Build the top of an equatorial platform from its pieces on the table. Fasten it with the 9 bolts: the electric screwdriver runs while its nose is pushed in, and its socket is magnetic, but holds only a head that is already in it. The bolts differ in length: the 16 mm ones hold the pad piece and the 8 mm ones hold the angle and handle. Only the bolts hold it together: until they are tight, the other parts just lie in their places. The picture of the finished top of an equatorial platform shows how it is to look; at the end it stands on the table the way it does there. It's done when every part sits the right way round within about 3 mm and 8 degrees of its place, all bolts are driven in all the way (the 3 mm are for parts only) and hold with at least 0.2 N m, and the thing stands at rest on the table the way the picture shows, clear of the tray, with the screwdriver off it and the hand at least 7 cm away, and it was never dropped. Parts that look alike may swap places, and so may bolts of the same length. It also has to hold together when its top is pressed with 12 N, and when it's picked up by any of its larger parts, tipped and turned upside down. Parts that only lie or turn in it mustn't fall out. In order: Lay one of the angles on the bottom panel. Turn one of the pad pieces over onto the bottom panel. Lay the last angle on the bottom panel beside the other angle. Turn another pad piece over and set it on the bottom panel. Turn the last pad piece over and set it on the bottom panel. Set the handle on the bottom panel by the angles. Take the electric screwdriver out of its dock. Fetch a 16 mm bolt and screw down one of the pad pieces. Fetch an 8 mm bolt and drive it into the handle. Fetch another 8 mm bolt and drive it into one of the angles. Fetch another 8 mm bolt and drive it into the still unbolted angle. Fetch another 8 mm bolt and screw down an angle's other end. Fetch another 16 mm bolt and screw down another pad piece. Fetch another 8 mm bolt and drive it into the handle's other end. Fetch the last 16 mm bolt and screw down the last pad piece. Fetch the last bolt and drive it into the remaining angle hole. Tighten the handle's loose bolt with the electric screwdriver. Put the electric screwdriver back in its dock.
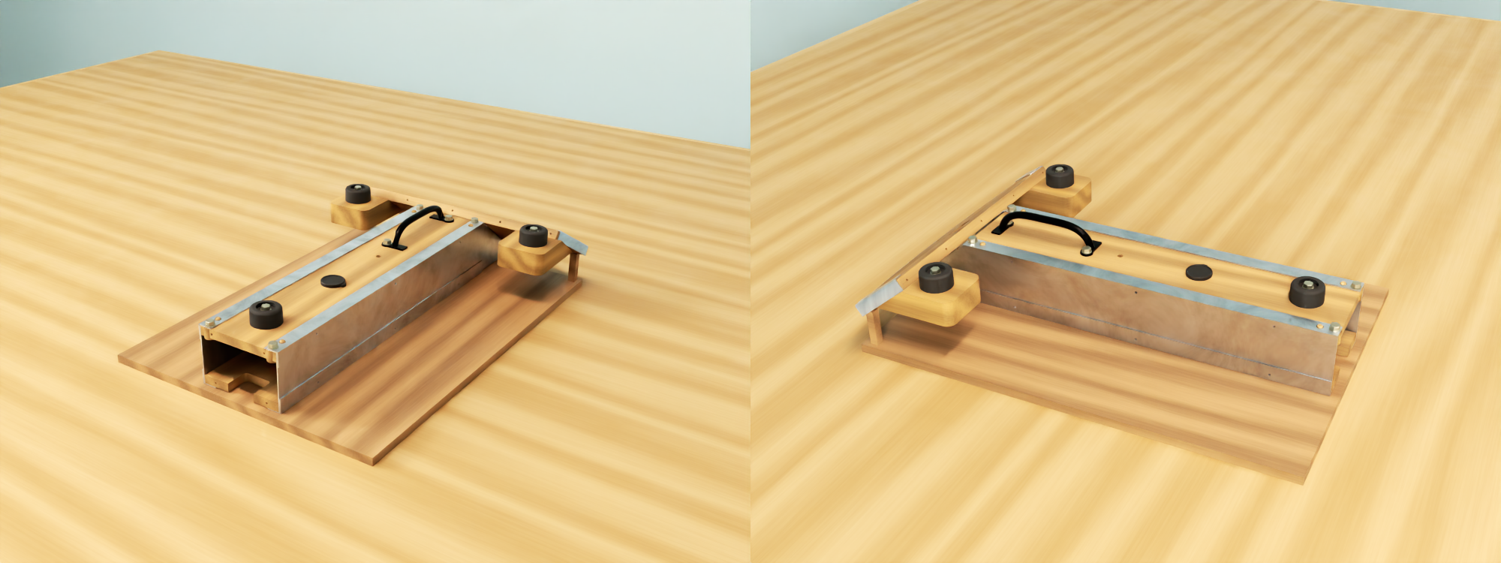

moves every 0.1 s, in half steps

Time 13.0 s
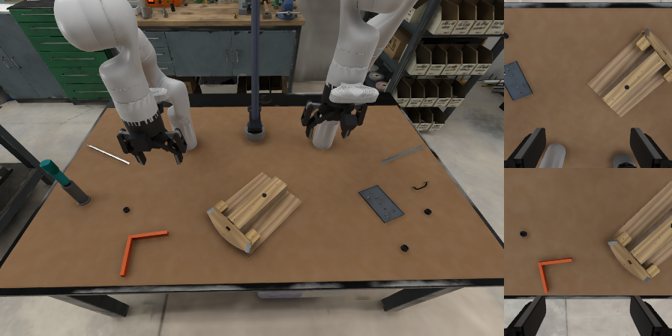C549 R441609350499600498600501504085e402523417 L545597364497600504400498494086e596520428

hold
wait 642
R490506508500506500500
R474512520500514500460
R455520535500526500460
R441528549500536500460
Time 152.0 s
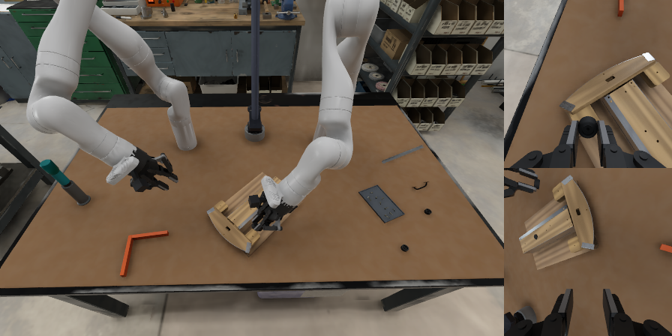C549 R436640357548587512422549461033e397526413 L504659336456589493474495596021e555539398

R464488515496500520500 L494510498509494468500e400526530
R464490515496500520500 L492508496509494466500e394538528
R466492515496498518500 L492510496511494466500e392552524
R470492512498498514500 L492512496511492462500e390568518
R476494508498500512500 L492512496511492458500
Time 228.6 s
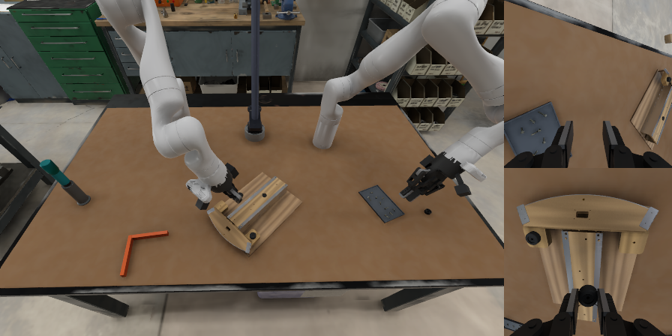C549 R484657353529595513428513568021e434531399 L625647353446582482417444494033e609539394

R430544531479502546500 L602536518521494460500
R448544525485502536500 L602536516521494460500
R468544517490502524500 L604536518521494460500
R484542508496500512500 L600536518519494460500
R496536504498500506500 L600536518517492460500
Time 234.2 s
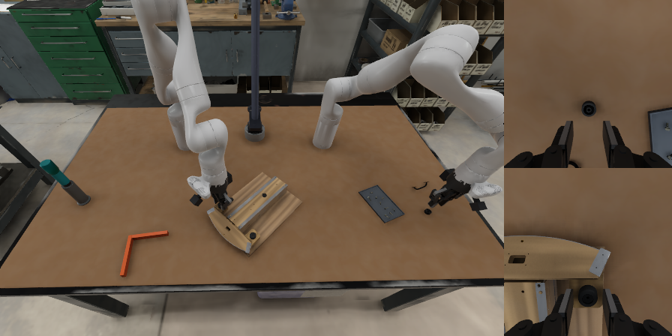C549 R472675359503600501427501569035e448533401 L664673359497600504403498477033e604553378

hold
hold
hold
hold
R500490500
R500476500
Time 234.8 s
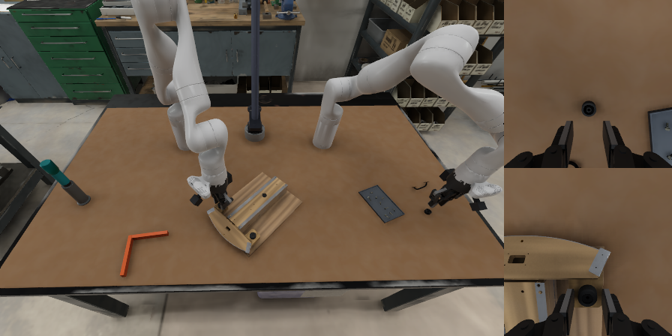C549 R472674359502600501427501569031e448532402 L664673359497600504403498477033e604553378

R502468498
R500472500
R500482500
hold
hold
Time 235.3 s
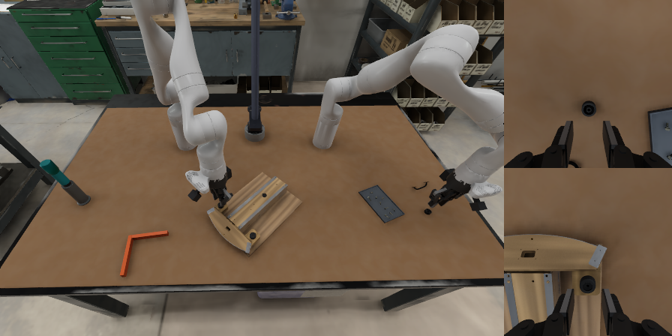C549 R472668359503600501427502569031e446530405 L664673359497600504403498477033e604553378

hold
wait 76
L500510498
L500524498
L498532498
L498526498
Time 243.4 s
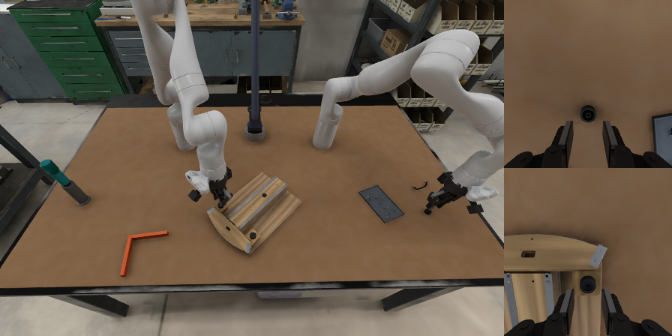C549 R472668359503600501427501569031e446530405 L664677359497600504403498477033e605555376

L500522500
L500520502
L498516500
L498516498
L500514500
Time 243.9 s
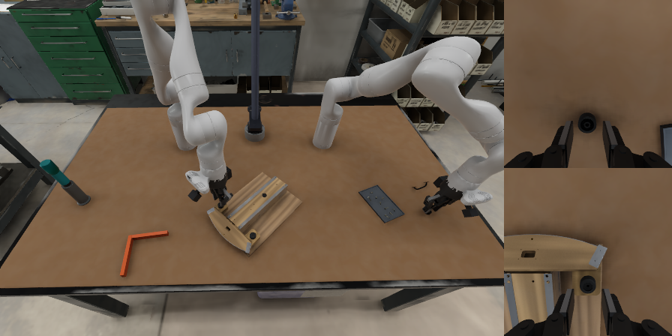C549 R472668359503600501427501569031e446530405 L664682359497600504403498477033e606558374

L502512500
L502506500
hold
hold
hold
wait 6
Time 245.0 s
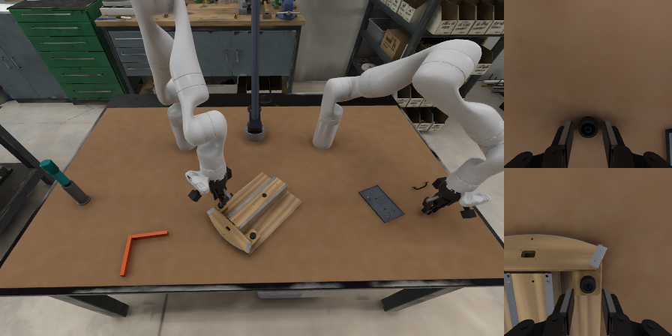C549 R472668359503600501427501569031e446530405 L664684359497600504403498477033e607559374

hold
L500500500500500500485
hold
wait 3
L498500500500500500496
hold
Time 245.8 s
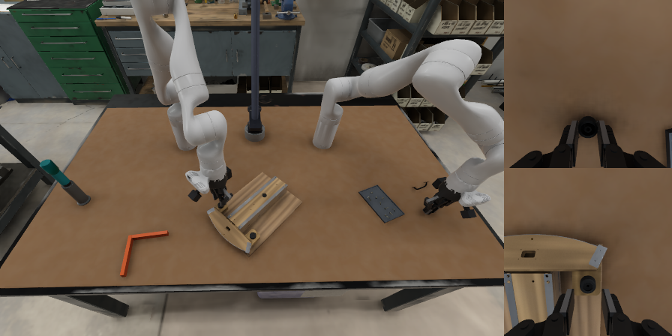C549 R472668359503600501427501569031e446530405 L664684359497600504403498477021e607559374

hold
L500500500
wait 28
R500496500 L500496500
R502480500500500498500 L500478500
R506462496502498494500 L496458498500500502500
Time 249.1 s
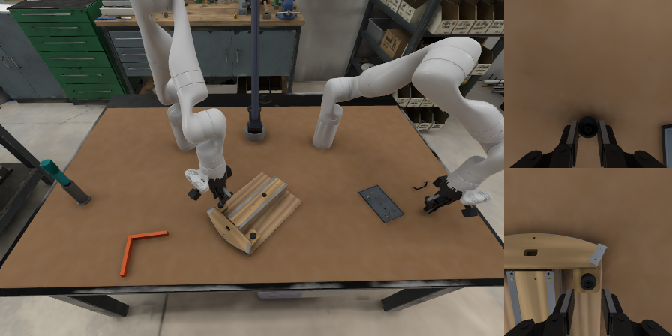C549 R472666359504600501427502569031e445529406 L664681359497600504403498477021e606558374

R516454486504494482500 L484446496498504506500
R526458480507492468500 L470446494498506510500
R534464473507490460500e417504467 L452452491496508516500
R534470471509490458500e405516452 L432464489494512524500
R536472471509490456500 L420474489492514528500
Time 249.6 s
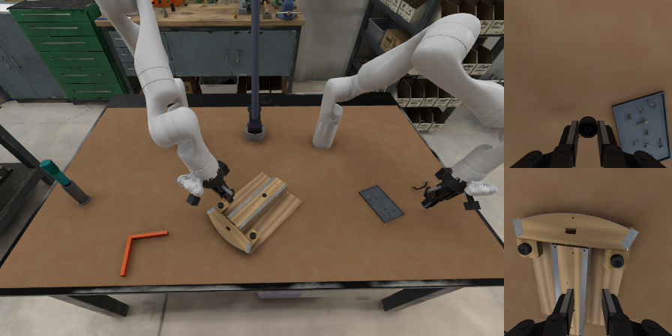C549 R480656353532594508425520563031e429529402 L652668357483599501403483485021e604549381

R535472467507490452500e405534443 L414478487488516530500
R540472469507488450500 L410480485487516532500
R539470465505490446500 L404480486487516534500
R543466463505490442500 L400476482485518536500
R541466461505490442500 L396476482483518536500
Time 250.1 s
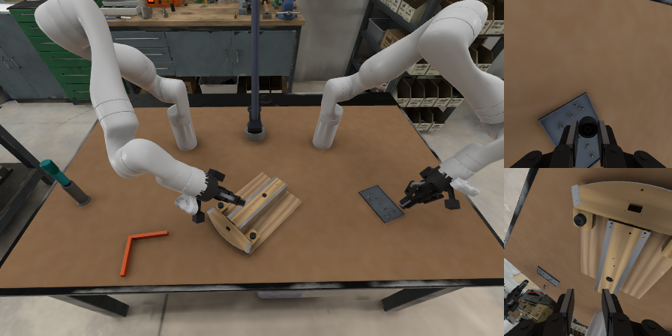C549 R490648344569570517435550558031e406540387 L628662354455589495411455504021e608545387

R543466461503490442500 L398476484483516536500e516500506
R543464461503494440500 L396474484481516534500
R541466461503494440500 L396474484481516534500
R543466465501496442500 L396472486479514536500
R548470471501496446500 L398474484479512534500
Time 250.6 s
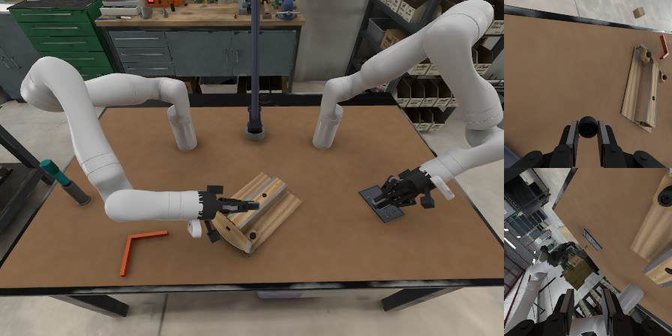C549 R502638335593528523464575555031e387567369 L601654351429569489431433526021e612544388

R554480481501498460500 L398474484477512534500
R560492495500500476500 L396474486477512534500
R554496507500500488500 L398474486477510534500
R536504507 L398474484475508534500
R522504504 L398474484475508534500
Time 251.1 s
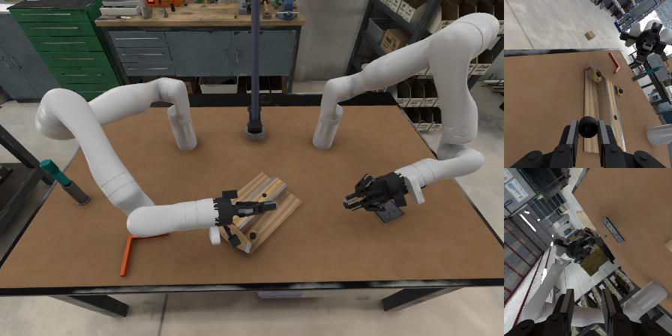C549 R514637334596513524475580555031e388581361 L575647347410542485456424548021e616549385

R516504506 L398474486475506534500
L396474486475504532500
L396474484473502532500e497546460
L396472484473502532500
L400474484475502532500
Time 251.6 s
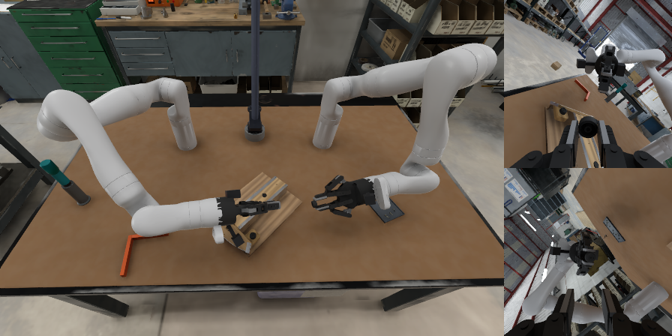C549 R515637334596513524476580555031e389582361 L549640344402510483481429568021e616559376

L408478485476500530500
L420482487478498526500
R500500500500500498500 L442488493484498518500
L460492497490498512500
L478498496496498508500
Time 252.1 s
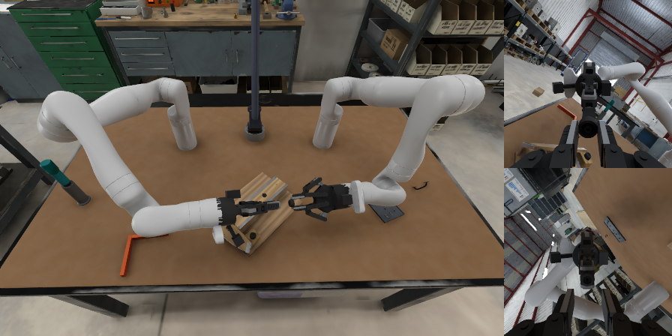C549 R515637334596512524476580555031e389583361 L533637342402489482493438578021e614571368

L482500498498500506500
L492500498498500502500
hold
hold
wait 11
R502500500
